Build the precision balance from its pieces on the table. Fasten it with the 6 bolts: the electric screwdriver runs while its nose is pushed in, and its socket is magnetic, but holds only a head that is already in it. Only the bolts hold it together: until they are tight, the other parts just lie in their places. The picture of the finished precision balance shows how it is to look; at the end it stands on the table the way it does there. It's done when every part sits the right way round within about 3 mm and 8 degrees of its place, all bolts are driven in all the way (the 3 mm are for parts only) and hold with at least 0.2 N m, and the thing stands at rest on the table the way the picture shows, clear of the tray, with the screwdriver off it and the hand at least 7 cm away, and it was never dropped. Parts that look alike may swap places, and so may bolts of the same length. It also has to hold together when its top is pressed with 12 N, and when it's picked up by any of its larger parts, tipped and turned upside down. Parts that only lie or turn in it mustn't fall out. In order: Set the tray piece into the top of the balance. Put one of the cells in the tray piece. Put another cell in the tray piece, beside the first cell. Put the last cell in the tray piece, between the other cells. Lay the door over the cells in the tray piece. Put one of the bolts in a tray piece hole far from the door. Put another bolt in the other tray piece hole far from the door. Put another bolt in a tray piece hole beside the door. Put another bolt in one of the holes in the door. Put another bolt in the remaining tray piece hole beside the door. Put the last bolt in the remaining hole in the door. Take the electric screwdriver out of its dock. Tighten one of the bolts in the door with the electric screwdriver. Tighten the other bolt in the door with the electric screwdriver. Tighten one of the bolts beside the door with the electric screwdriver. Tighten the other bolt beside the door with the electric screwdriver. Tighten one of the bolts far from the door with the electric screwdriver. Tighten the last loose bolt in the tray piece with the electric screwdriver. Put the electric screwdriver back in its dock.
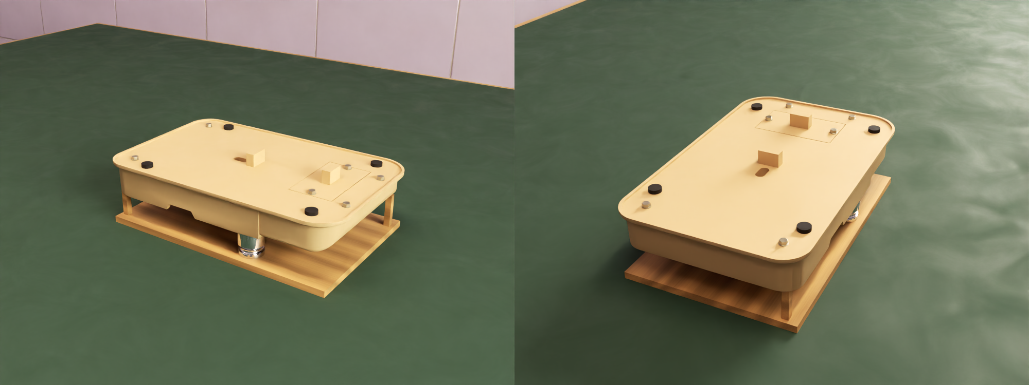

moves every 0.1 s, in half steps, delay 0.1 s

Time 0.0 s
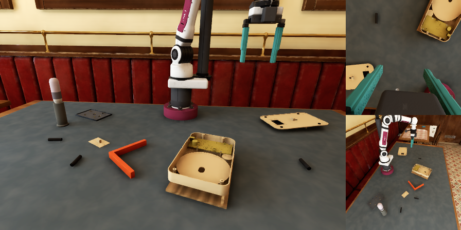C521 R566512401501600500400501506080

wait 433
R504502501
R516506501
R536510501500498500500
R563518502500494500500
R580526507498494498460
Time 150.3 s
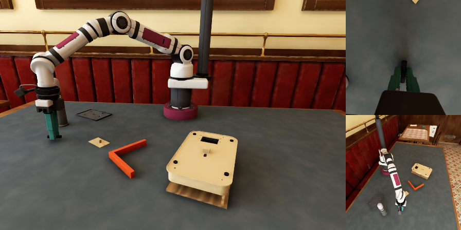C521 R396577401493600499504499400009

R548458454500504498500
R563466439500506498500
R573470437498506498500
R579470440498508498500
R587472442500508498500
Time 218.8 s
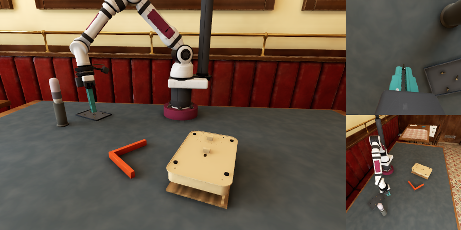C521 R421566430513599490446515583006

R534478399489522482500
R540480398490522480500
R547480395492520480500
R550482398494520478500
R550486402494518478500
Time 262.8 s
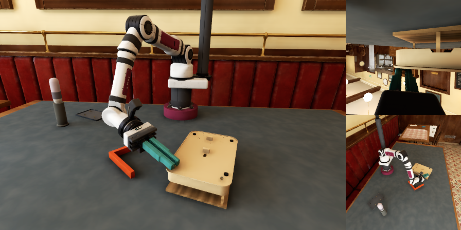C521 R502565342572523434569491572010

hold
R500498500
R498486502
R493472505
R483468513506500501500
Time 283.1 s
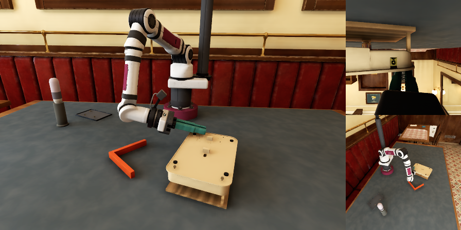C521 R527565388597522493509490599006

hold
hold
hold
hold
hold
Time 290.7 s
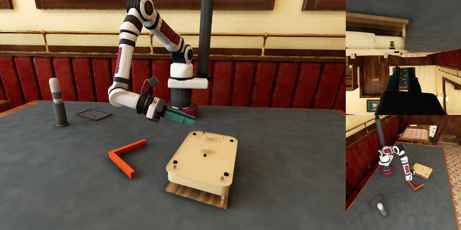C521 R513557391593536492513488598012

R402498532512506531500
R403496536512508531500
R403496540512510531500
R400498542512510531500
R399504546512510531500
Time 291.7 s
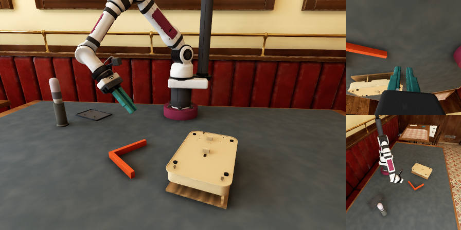C521 R461558415558581489542482589010

R405514559513514529500
R410516562511516529500
R412516564511516529500
R412518566513516529500
R413520571513516529500
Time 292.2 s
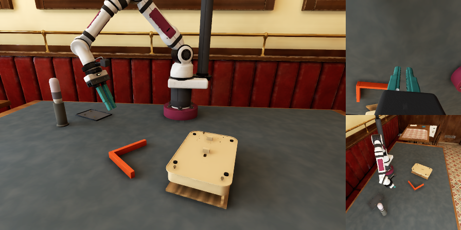C521 R436562432535593490559486580010

R416522573511516529500
R420522574511516529500
R422522575513516529500
R429528572511516527500
R440536568510514522500
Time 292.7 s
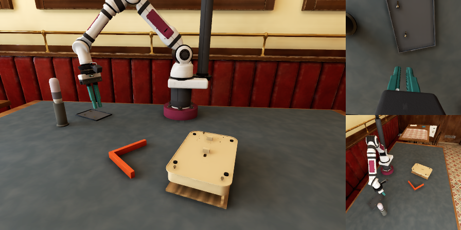C521 R415568451510599496573495569010

R457538551507508516500
R476532528504504509500
R489522512
hold
R500502500502500502500
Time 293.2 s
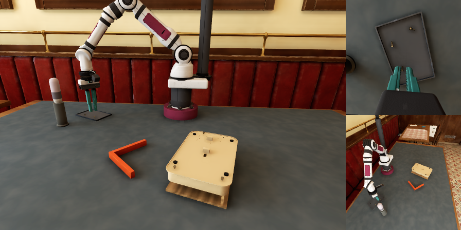C521 R407575461501600499577499564010

hold
hold
hold
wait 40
R503506494
R508512489500502500500
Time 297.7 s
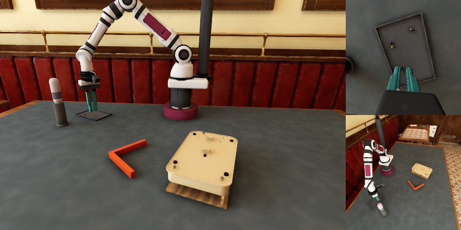C521 R407576460500600500577500564010

R511520486500504500500
R511526484500504500500
R511526488
R507520493
R503510496
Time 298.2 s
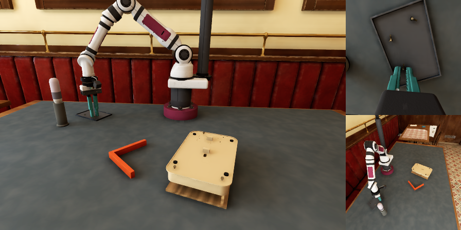C521 R410582457501600500578499562010

hold
R500504500498500500490
hold
hold
hold
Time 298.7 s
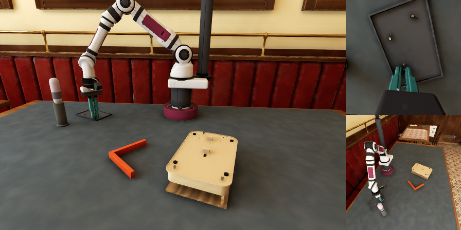C521 R410582457501600500578500562006

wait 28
R500496500
R500482500
R507466493502494498500
R518454479505482497500
R532456463510464492500
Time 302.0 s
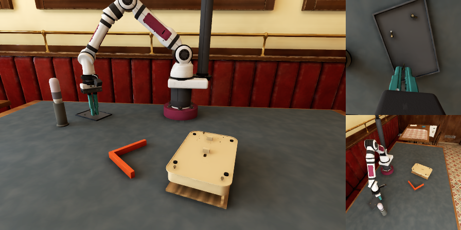C521 R412575455501600501574499567006

R544466452512450488500
R551474447515442487500
R555478446515438487500
R553480449517436487500
R550482455517436487500
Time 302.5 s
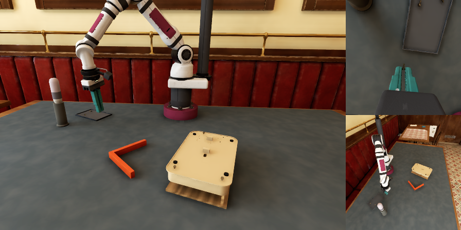C521 R425568441506598518529481594006

R549484459517434487500
R548484461519436487500
R548484462521436488500
R546484464520436490500
R545486466520436490500
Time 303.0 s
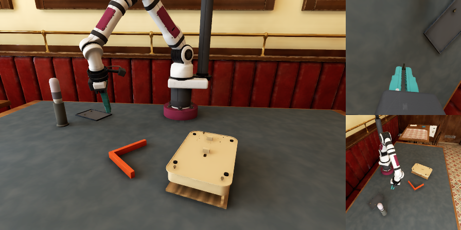C521 R438564431499593537469464588006

R543486468522438490500
R541486467522438492500
R537484468522438494500
R535484468524438494500
R533486466524438494500
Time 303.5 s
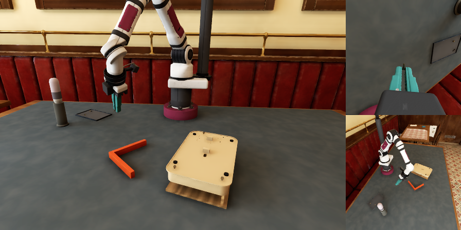C521 R449559422478584550425453546006

R532486461523440496500
R532486461525440499500
R534488460524438501500
R537490458524438501500
R539490459526440503500
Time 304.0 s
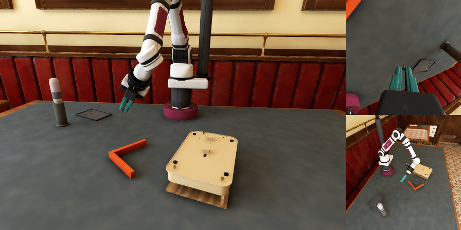C521 R458556411449572546415449485006

R541492457526440505500
R544492453525440507500
R544492450525440507500
R549494448525440509500
R555494448524440511500
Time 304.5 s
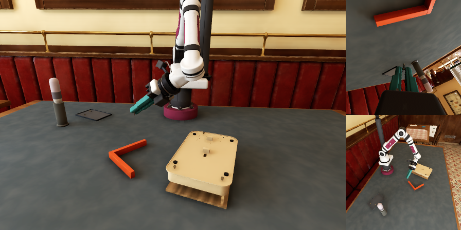C521 R470554399423558525443455431006

R563494447522440512500
R570496446522438514500
R575494449521440516500
R581494451521440518500
R589496452520440520500
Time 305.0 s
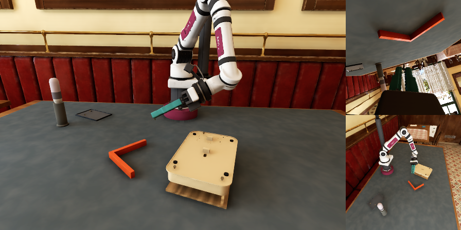C521 R490552385411544488498469405006

R598496456519440520500
R603496463516442521500
R603498473514442523500
R605502482512444523500
R609508485510446522500
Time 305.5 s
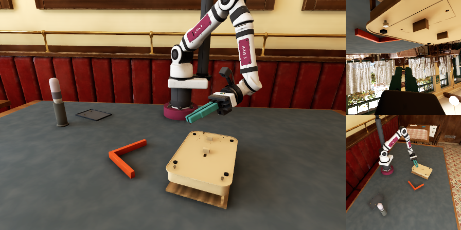C521 R518551376421530446553489416006

R598520489506454520500
R580534495505462515500
R551538500504476511500
R520534502501488504500
R504524501
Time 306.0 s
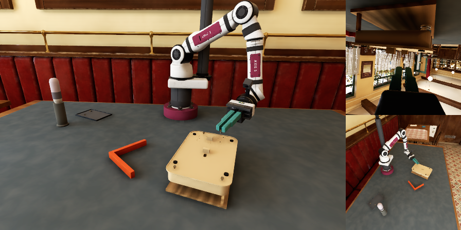C521 R536558375436522426576501435006

hold
hold
R498500500
hold
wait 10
R500504500
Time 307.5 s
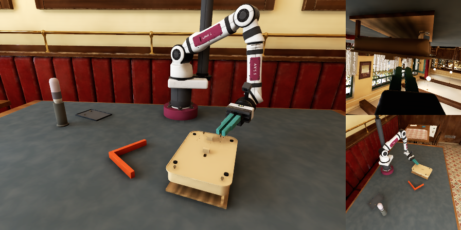C521 R535560375437523426576500435006

R500510500496500497500
R500514500495500493500
R498516500495500493500
R498512500497500495500
R500508500
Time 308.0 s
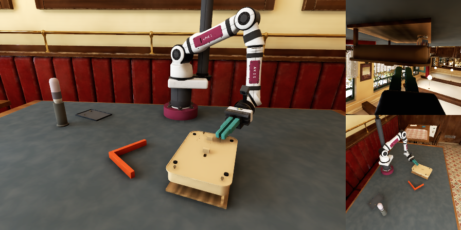C521 R535563374437523425576495435006

R500506500
R498504500
hold
R500500500
R502500502
R502502502
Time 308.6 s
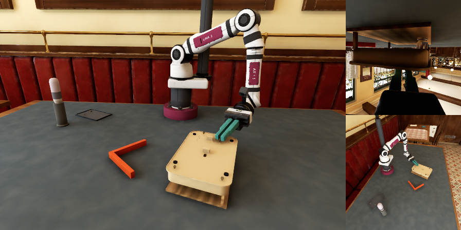C521 R535564374438523425576495435006

hold
R497500495
hold
R500500498498500500500
R504500501
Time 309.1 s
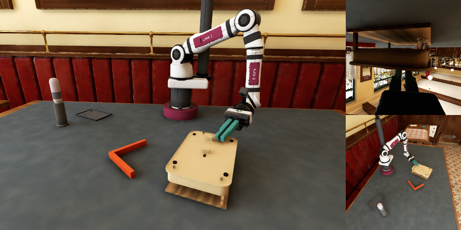C521 R535564374437523425576495435006

R504500503
R502498502
R498500500
R498500498
R500500498
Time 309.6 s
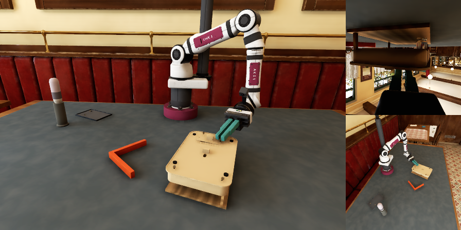C521 R535564374438522425576494435006

hold
R502500502
R502502502
R500502502
R498504500
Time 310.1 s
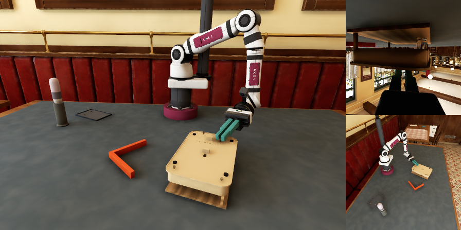C521 R535564375437522425576494435006

hold
R502502500
hold
hold
hold
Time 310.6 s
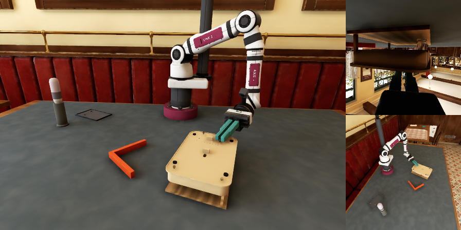C521 R535565375437522425576494435006

hold
hold
hold
hold
hold
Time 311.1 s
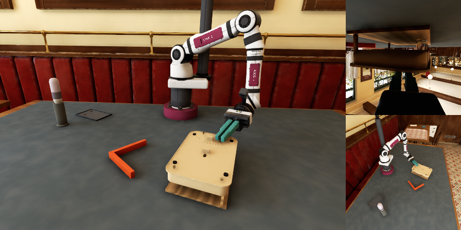C521 R535565375438522425576494435006

hold
hold
hold
hold
hold
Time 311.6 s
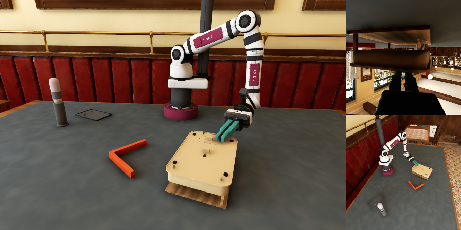C521 R535565375438522425576494435006

hold
hold
hold
hold
hold
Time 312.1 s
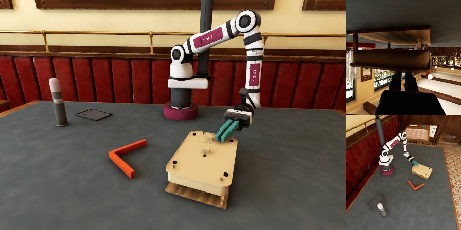C521 R535565375438522425576494435006

hold
hold
hold
hold
hold
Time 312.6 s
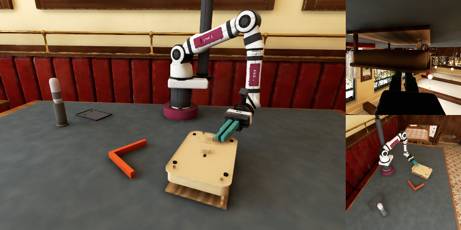C521 R535565375438522425576494435006

hold
hold
hold
hold
hold
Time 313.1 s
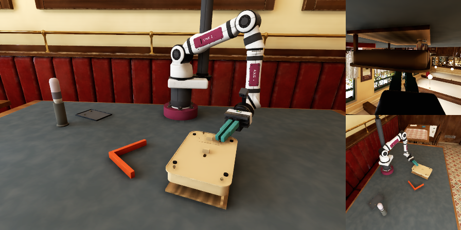C521 R535565375438522425576494435006

hold
hold
hold
hold
hold
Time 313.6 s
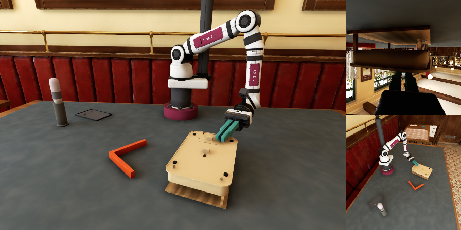C521 R535565375438522425576494435006

hold
hold
hold
hold
hold
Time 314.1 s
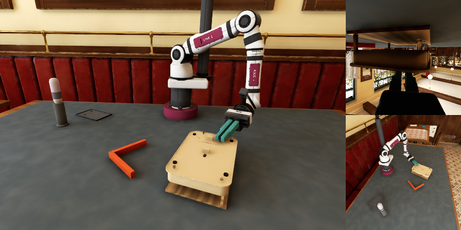C521 R535565375438522425576494435006

hold
hold
hold
hold
hold
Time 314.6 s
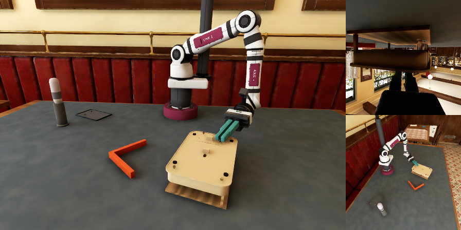C521 R535565375438522425576494435006

hold
hold
hold
hold
hold
hold
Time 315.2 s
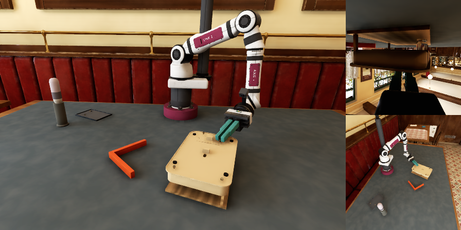C521 R535565375438522425576494435006

hold
hold
hold
hold
hold
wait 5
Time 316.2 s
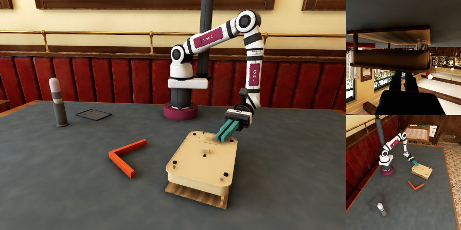C521 R535565375438522425576494435006

hold
hold
hold
hold
hold
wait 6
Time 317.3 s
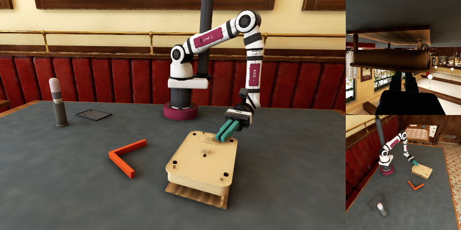C521 R535565375438522425576494435006

hold
hold
R500500500500500500514
R500500500500500500507
hold
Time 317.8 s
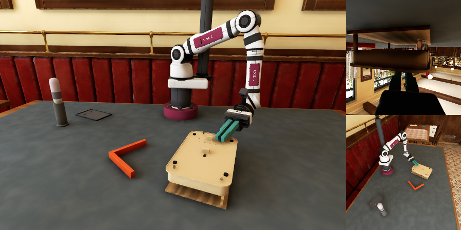C521 R535565375438522425576494435020

hold
hold
hold
R500498500
R502486502
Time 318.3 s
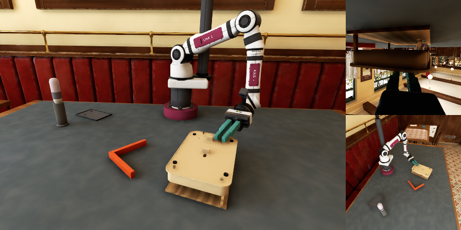C521 R535565375438522425576494435013

R497474504500502498500
R482468507499508496500
R462466509494516491500
R437464512489526484500
R417464516486536479497
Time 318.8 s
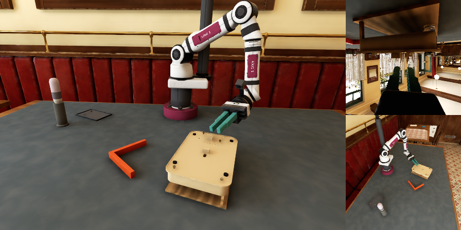C521 R527556377431525432567486427013

R406468520482542476507
R397474525478548475500
R394478530476554475500
R397482537474556475500
R404486542470558476500
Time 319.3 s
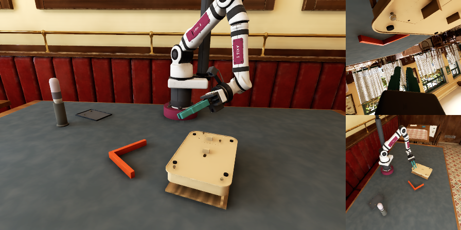C521 R500549384414533461524458413010

R412488546468560477500
R417494547467560481500
R424498546467558483500
R429498549466558485500
R433496552466560487500
